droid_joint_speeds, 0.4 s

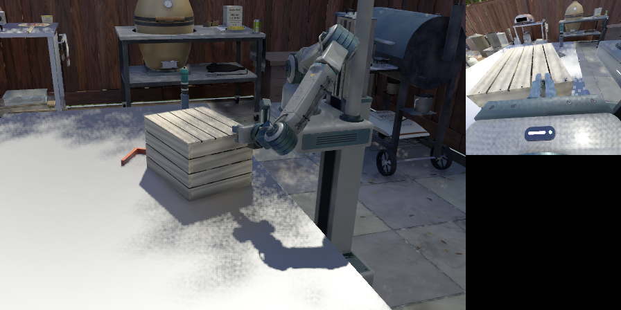R joints -82 64 -38 84 -26 95 -45, 411 286 206, 21 -96 -18, -98 -21 -3, 6. Torso joints 528. Base. Camera 855 1555 662, -30 -88 -37, -95 31 2

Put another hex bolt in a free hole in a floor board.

[0.03, -0.04, 0.03, 0.00, 0.05, -0.03, -0.02, 1.00, 0.000, 0.000, 0.000, 0.000]
